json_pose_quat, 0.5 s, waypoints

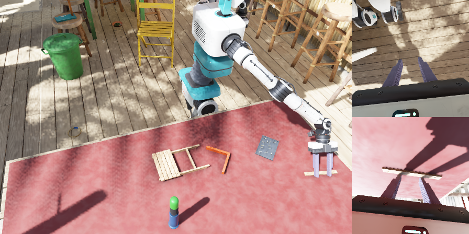R 311 -826 18, -15 -64 -75, 97 -23 0, 56. L 371 280 169, 0 0 -100, 0 100 0, 49. Base. Camera -644 -1285 1186, 23 66 -72, 95 -31 1
{"right": {"position": [0.311, -0.826, 0.018], "rotation": [0.219, 0.734, 0.582, -0.273], "gripper": 0.056}, "left": {"position": [0.371, 0.280, 0.169], "rotation": [0.001, -0.002, 1.000, -0.001], "gripper": 0.049}, "base": [0.000, 0.000, 0.000]}

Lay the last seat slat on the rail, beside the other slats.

{"right": {"position": [0.324, -0.773, 0.018], "rotation": [0.211, 0.737, 0.584, -0.267]}, "left": {"position": [0.370, 0.280, 0.169]}, "base": [-0.001, 0.000, 0.000]}
